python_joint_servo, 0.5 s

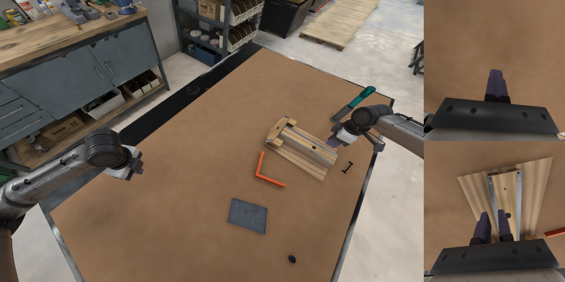R joints 95 65 -114 77 97 -72 -39, 536 -532 107, 0 0 -100, -76 65 0, 17. L joints 54 59 -55 130 78 -103 -37, 389 269 160, 0 -1 -100, 98 -20 0, 0. Torso joints 278. Base. Head 0 60. Camera 227 0 651, 50 0 -87, 0 -100 0
right.servo_j([1.664, 1.131, -1.996, 1.348, 1.695, -1.254, -0.674])
right.gripper.move(0.017)
left.servo_j([0.936, 1.030, -0.957, 2.271, 1.368, -1.803, -0.647])
left.gripper.move(0.000)
torso.move(0.278)
base.move(0.000, 0.000, 0.000)
head.move(0.000, 1.048)

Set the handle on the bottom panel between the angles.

right.servo_j([1.654, 1.172, -1.981, 1.353, 1.683, -1.260, -0.909])
right.gripper.move(0.030)
head.move(0.001, 1.048)
